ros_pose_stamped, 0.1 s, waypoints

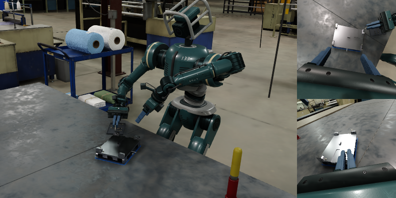R 486 -101 94, 71 62 -34, 65 -76 0, 6. L 523 139 231, 19 -52 -83, -94 -35 0, 90. Base. Camera 1497 1092 816, -68 -65 -34, -70 72 3
right_pose: {position: {x: 0.4860, y: -0.1015, z: 0.0943}, orientation: {x: -0.766, y: -0.285, z: -0.540, w: 0.201}}
right_gripper: {position: 0.0060}
left_pose: {position: {x: 0.5233, y: 0.1389, z: 0.2314}, orientation: {x: 0.787, y: -0.544, z: 0.238, w: 0.165}}
left_gripper: {position: 0.0900}
base: {forward: 0.0000, left: 0.0000, turn_left: 0.000}

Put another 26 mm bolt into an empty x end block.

right_pose: {position: {x: 0.4832, y: -0.1014, z: 0.0903}, orientation: {x: -0.766, y: -0.284, z: -0.540, w: 0.201}}
right_gripper: {position: 0.0000}
left_pose: {position: {x: 0.5233, y: 0.1389, z: 0.2314}, orientation: {x: 0.787, y: -0.542, z: 0.244, w: 0.165}}
base: {forward: 0.0000, left: -0.0003, turn_left: -0.001}
